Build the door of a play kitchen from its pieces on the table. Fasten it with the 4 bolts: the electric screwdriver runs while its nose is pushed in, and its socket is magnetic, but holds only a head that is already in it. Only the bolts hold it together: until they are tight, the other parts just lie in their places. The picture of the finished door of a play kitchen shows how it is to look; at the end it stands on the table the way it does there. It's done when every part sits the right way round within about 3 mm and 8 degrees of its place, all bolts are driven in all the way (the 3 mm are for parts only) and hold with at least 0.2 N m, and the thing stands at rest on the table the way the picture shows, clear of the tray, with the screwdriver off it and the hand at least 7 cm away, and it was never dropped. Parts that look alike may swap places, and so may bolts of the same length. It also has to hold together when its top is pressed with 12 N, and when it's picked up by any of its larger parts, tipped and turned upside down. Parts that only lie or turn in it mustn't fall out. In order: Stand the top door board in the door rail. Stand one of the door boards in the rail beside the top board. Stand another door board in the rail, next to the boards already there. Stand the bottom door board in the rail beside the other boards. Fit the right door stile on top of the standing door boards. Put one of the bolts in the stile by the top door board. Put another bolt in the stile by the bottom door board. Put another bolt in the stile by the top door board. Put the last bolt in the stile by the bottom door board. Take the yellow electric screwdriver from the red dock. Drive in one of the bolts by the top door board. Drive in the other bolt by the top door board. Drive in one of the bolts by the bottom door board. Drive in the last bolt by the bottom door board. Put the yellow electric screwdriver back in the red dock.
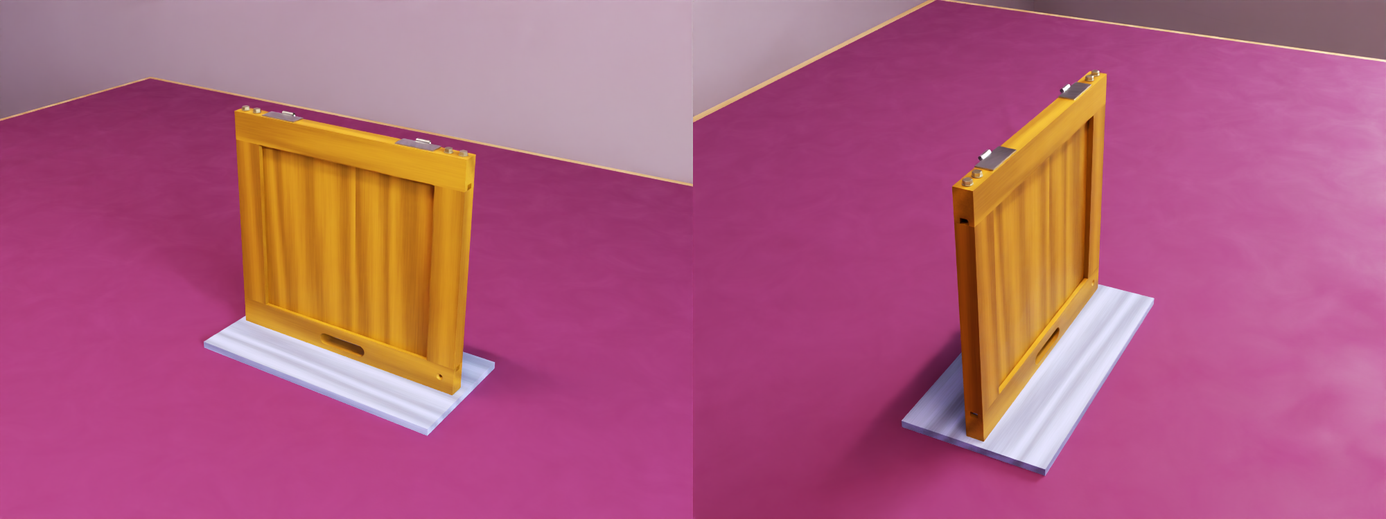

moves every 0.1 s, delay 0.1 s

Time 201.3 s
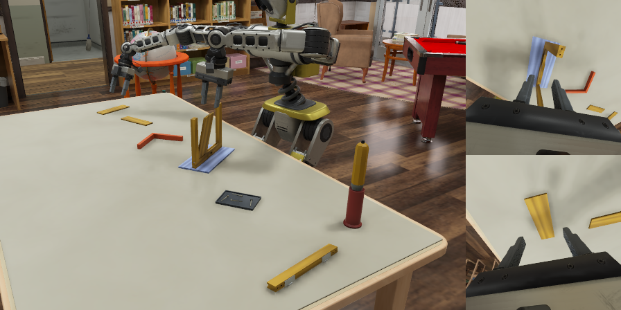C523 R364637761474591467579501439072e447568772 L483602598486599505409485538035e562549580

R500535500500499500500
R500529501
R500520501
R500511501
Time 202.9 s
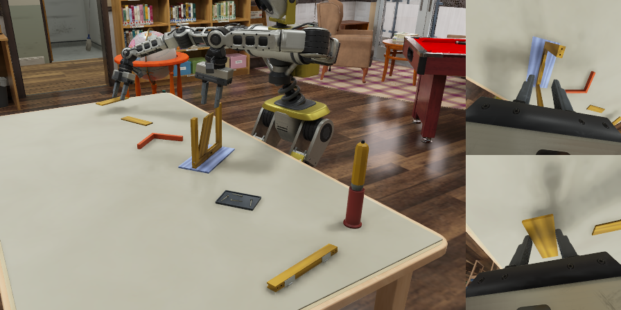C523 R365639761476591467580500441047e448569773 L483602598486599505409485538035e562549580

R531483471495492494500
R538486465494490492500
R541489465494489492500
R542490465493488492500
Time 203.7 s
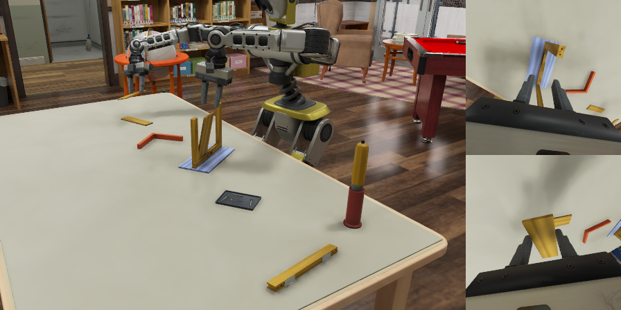C523 R394628735505586450591476467047e459568785 L483602598486599505409485538035e562549580

R545491465492489492500e507505506
R545491465491489492500
R544489465491489492500
R543488465491489492500
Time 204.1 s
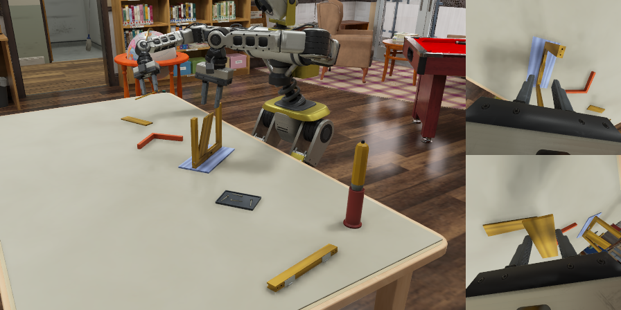C523 R413624720523579443592463485047e462569788 L483602598486599505409485538035e562550580

R542490464490489492500
R541491464490490492500
R540489465490490492500
R541488466490490493500
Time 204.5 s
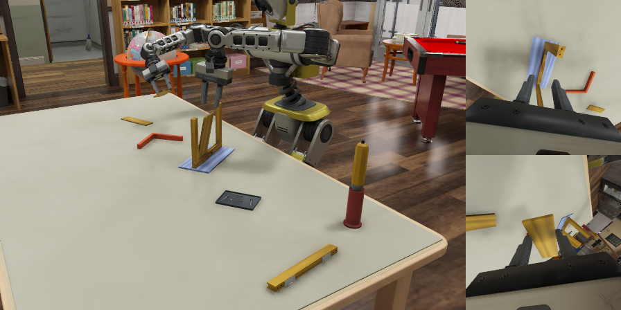C523 R434619703543565438587451508047e460569787 L483602598486599505409485538035e562549580

R543488465490490493500
R543489465489491493500
R542489467489491493500e487496487
R541489468489491493500 L503496506503500501500
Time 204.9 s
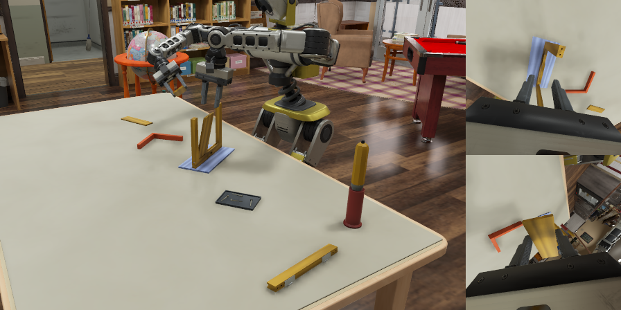C523 R452614688558550436579445528047e456568782 L483602598486599505409485538035e562549580

R542489467489492493500e482495480 L509488517509501501500
R543489466489492493500 L516481529515503500500
R543488466489492493500e479497472 L520475537519504501500
R542488467489493493500 L522473540521504501500e518508495
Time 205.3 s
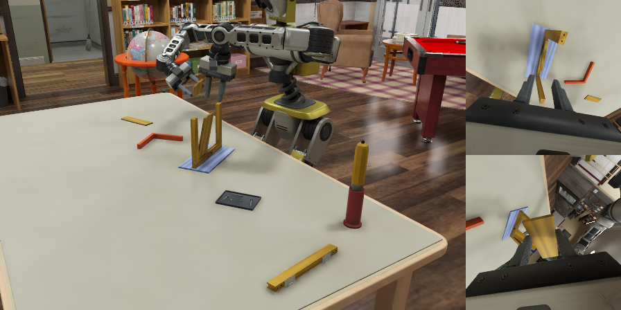C523 R471609673571533438568443547047e447567772 L488596607485597520410478538035e567548578

R541488468488493493500e480501465 L523471540522504501500
R540489469488493493500 L524471538522505501503e517509496
R537490470489494494500e483506461 L523470535521504501500
R532493475491495494500 L521475529518504500497
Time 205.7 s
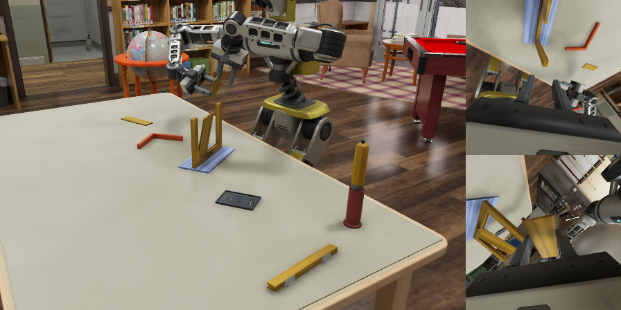C523 R489605660580516442556446563047e440570756 L498584624485585550413464535038e575552576

R523492482493497496500 L514480521513503500500
R514496490496499497500 L509490513508502500500
hold
R501499499
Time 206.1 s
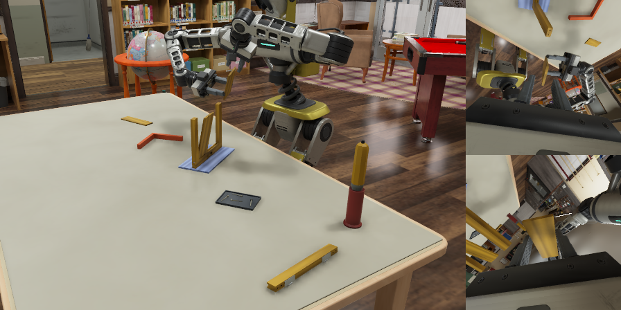C523 R498602653583506445550448569047e437573749 L503577631487576564414459531034e578553576

hold
hold
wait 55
L500500501500500500493
L499504504
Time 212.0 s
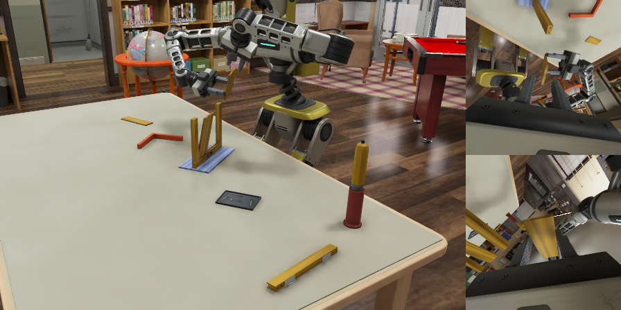C523 R498602653583506444550448569047e437572749 L503577631487576564414459531032e577553576

L497510510500500500491
L496515513
L496517513501500500500
L497515511
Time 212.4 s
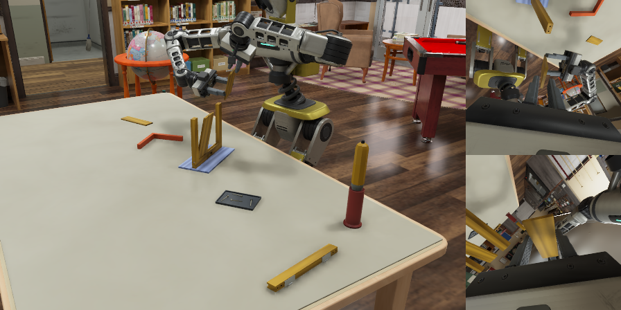C523 R498602653583506444550448569047e437572749 L502582636487576564414459531018e575555576

L498510508
L498505505
L499502502500500500482
hold
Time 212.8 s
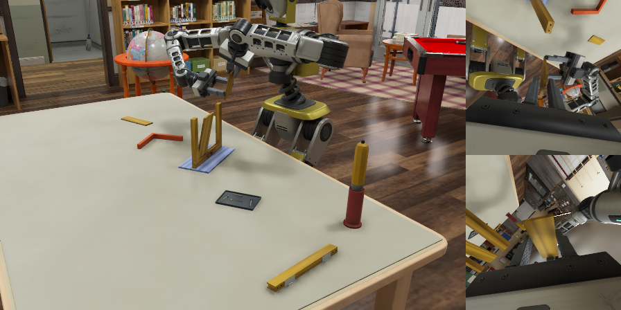C523 R498602653583506444550448569047e437572749 L501585639487575565414459531017e574556576

L500500500
hold
R500500501499500500524
hold
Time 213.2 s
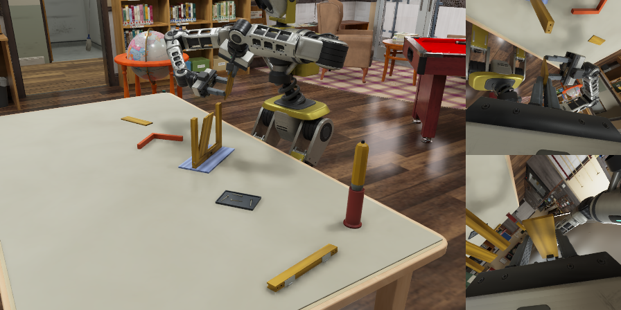C523 R498602653583506444550449570059e437572749 L501585639487575565414459531005e574556576

R500500500
hold
hold
R492499505
R480498514
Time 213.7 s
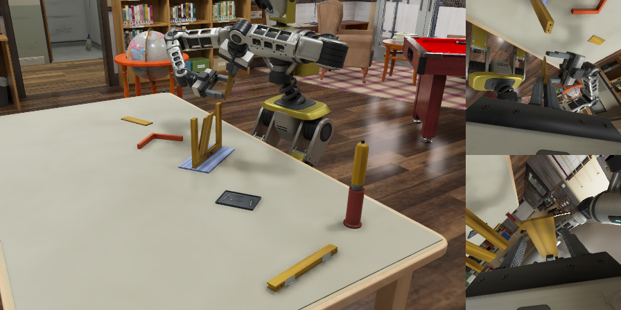C523 R497602654583506444550449570071e438572750 L501585639487575565414459531005e574556576

R468501520501499502500
R461505523501499506500
R458510524501499510500 L503506492497499500500
R456514524502499513500 L508515479492497502500
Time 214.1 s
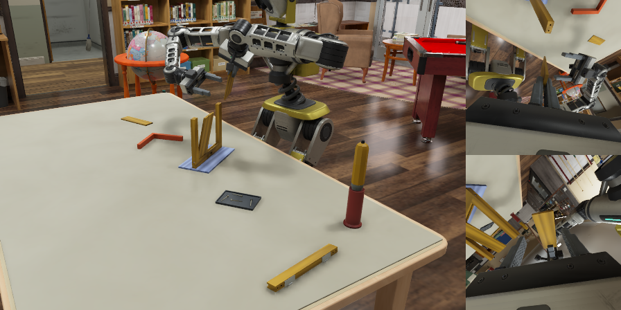C523 R481603663583513445554453570071e441569760 L501586638487576564414459531005e575556576

R457516524503499515500 L511522467487496504500
R459517524503499516500 L510526460484495504500
R459518524503498516500 L506529457482494504500e523499500
R458519524503497516500 L501531457480494504500
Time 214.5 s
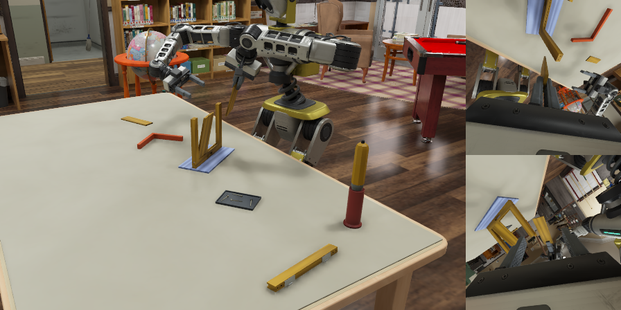C523 R465610672579531447562462569071e443567765 L505596624479586547414461533005e583557575

R458519524503497516500e501495502 L497530460480494505500
R457518524503497517500 L494528465482494505500
R456517524503496517500 L491524475486495503500
R456517524503496516500 L488519486490497502500
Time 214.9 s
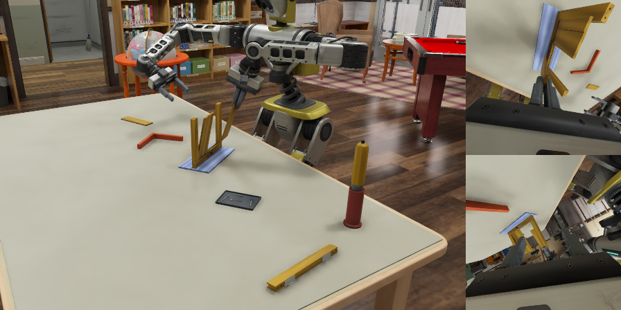C523 R446617683571551452566474570071e444566767 L504608608470593520414464536005e589557575

R455516525504496516500 L486513495494498501500
R454515526504495516500 L488508502
R453516525504495516500 L489505505
R454519525504495516500 L490504505
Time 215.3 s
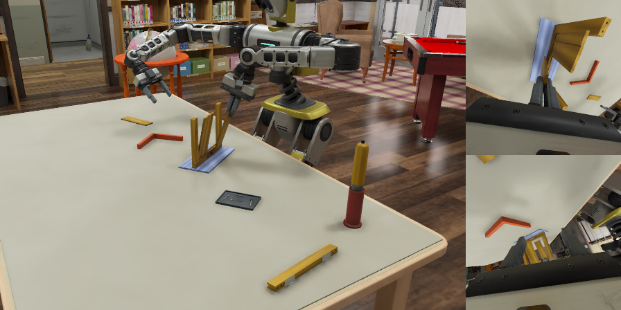C523 R427624694560569459566486574071e443565766 L498613606469594513413466537005e584559575

R456519526505494516500e495497489 L492504504
R457517528505494516500 L494503503
R459515526505494515500 L496501501
R461515524505495514500
